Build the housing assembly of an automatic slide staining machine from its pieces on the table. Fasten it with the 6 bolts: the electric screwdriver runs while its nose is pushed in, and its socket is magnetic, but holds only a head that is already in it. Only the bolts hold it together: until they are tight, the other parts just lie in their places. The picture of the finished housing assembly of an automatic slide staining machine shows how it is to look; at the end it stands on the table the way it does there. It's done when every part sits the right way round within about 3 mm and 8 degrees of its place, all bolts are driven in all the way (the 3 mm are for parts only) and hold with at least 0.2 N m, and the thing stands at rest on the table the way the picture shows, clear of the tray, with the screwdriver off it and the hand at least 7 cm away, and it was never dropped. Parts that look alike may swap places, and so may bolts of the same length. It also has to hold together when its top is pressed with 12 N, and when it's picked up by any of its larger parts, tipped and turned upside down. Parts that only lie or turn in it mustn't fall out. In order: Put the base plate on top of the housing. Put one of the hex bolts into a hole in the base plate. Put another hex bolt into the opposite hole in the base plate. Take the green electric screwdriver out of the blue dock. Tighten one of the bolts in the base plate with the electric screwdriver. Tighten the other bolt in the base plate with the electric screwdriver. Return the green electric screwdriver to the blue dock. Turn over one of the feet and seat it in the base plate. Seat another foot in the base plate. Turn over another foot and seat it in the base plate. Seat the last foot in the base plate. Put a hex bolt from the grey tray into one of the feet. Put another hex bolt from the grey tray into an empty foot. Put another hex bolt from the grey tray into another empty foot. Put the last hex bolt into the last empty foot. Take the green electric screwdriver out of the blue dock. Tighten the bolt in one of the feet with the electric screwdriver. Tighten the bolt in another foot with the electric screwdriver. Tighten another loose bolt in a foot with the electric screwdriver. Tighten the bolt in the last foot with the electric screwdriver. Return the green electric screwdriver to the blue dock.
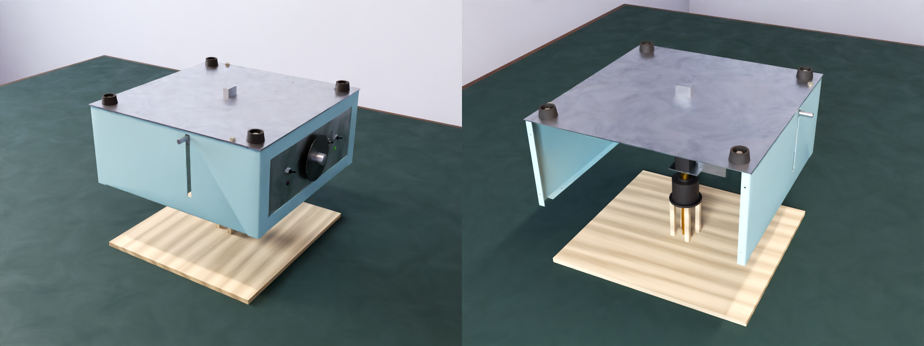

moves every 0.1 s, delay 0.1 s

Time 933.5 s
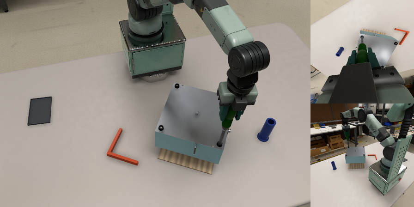C552 R558682381500600500400500495034e524619456

hold
hold
hold
hold
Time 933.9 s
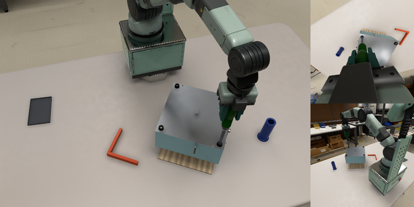C552 R558682381500600500400500495034e524618456

R500504500
hold
hold
hold
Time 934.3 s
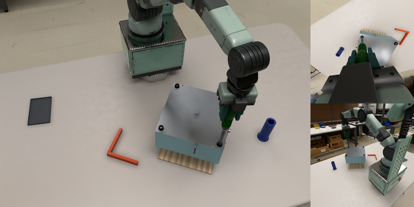C552 R558682381500600500400500495034e524618456

R500504500
hold
hold
hold
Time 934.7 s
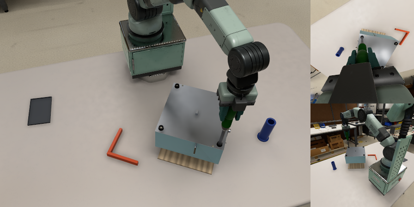C552 R558682381500600500400500495034e524618456

R499504500
hold
hold
hold
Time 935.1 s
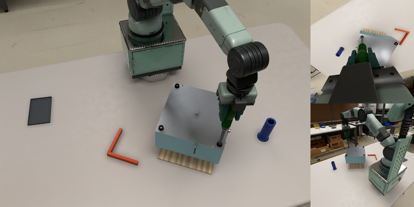C552 R558682381500600500400500495034e524618456

R500503500
R500501500
R500500500
R500500500
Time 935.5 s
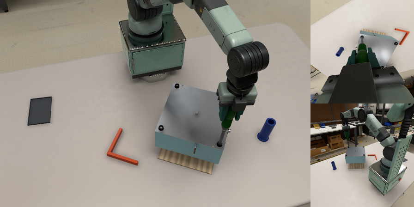C552 R558682381500600500400500495034e524618456

hold
hold
hold
hold
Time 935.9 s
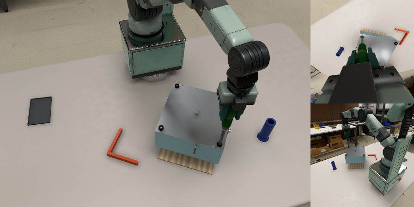C552 R558682381500600500400500495034e524618456

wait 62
R500501500
R500500500
R500499500
R500496500
R501492500
R503486501
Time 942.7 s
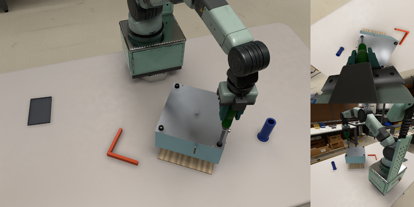C552 R558681381500600500400500495034e524618456

R508484505
R517484511
R527487518
R536495524
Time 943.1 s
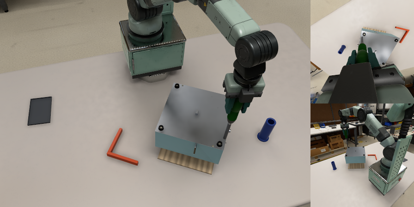C552 R563675384500600500400500495034e525618457

R543503530
R546509531
R548512531
R544514529
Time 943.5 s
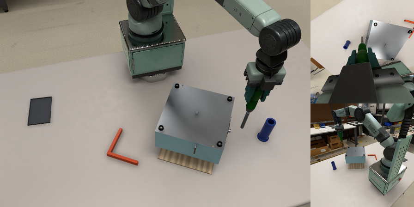C552 R580677396500600500400500495034e533616463

R544517530
R545518531
R544519530
R543522528
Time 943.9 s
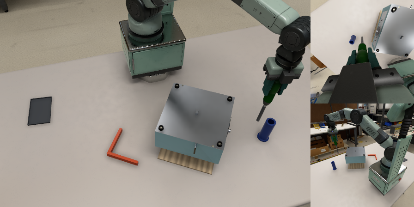C552 R599684409500600500400500495034e542619468

R540526525
R535526522
R526522515
R516517510
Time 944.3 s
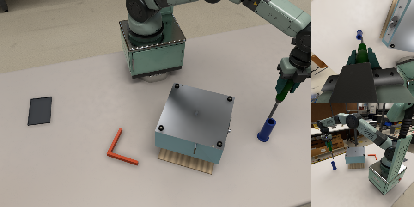C552 R614695418500600500400500495034e552626471

R509513507
R503506503
hold
hold
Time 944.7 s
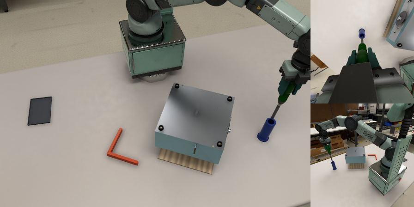C552 R618699421500600500400500495034e555629472

hold
hold
R500499500
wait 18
R500500499
R500503498
R500506497
R500508498
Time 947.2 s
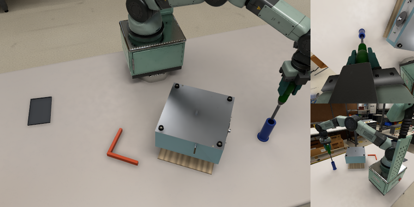C552 R618700420500600500400500495034e555629471

R500511499
R500516500499500499500
R500522500
R500527500500500500500
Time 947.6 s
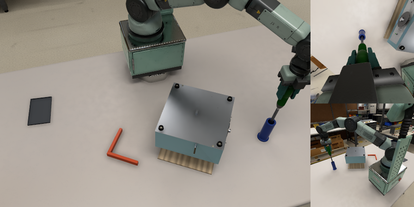C552 R618705420500600500400500495034e555631471

R500531500
R501533500
R501532500
R500528500
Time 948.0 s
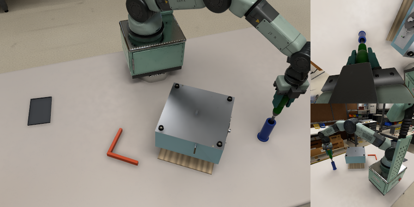C552 R618717420500600500400500495034e557635469

R500519500
R499512500
R499509500
R499508500
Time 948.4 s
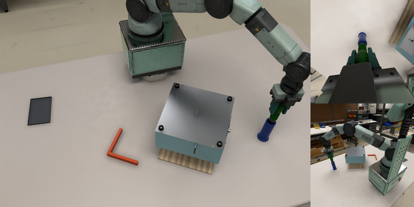C552 R618727420500600500400500495034e558639468

R500507500
R500504500
R500502500
hold
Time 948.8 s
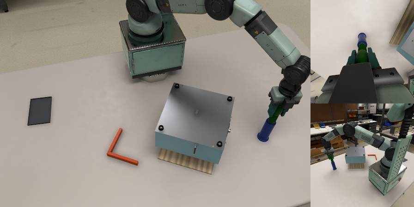C552 R618730420500600500400500495034e559640468

R500500500
R500500500500500500522
hold
hold
hold
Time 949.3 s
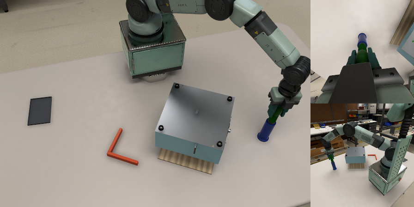C552 R617730420500600499400500495035e559640468

hold
hold
hold
hold
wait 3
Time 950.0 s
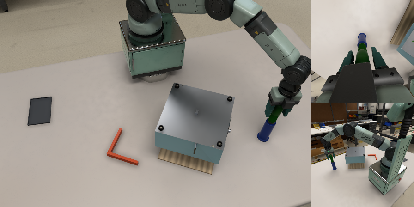C552 R617730420500600500400500495056e559640468

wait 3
R500499500
R500496500
R500490500
R500482500
R500474500
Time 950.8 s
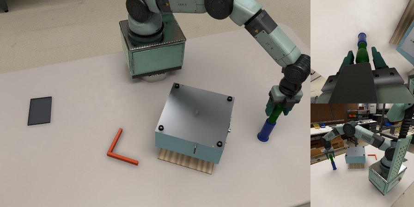C552 R617727420500600499400500495056e559639468

R501468500
R501464500
R501466500
R500471499
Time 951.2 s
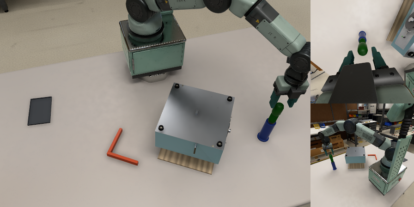C552 R618714420501600499400501495056e557634470

R500480499
R499487500
hold
R500498500
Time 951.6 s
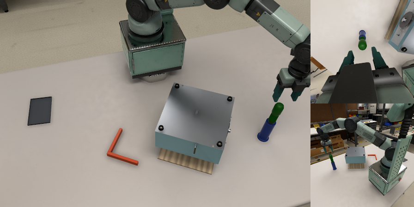C552 R618706420500600499400500495056e555631471

hold
hold
hold
hold
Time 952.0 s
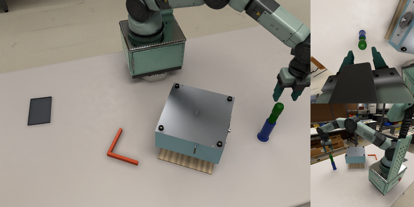C552 R618706420500600500400500495056e555631471

hold
hold
hold
hold
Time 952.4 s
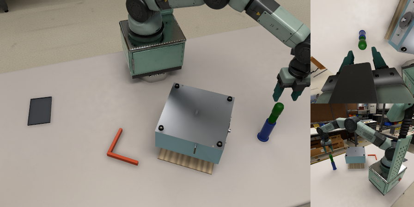C552 R618706420500600500400500495056e555631471

hold
hold
hold
hold
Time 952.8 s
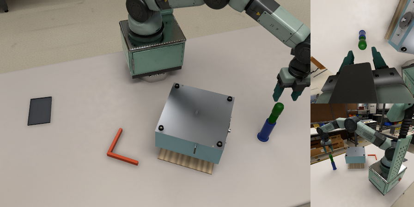C552 R618706420500600500400500495056e555631471

done
